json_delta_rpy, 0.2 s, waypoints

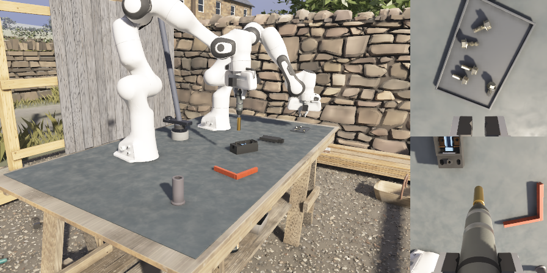R 429 -113 299, 1 0 -100, 88 -47 1, 31. L 530 598 109, -10 17 -98, 91 42 -2, 10. Camera 1057 -1378 490, -52 81 -27, 84 54 2

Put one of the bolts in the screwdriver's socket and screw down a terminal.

{"right": {"position": {"x": 0.0, "y": 0.0, "z": 0.8}, "grip": 0.00}, "left": {"position": {"x": -9.3, "y": 14.6, "z": -2.9}, "rotation": {"roll": -3.1, "pitch": 0.7, "yaw": -12.5}}}
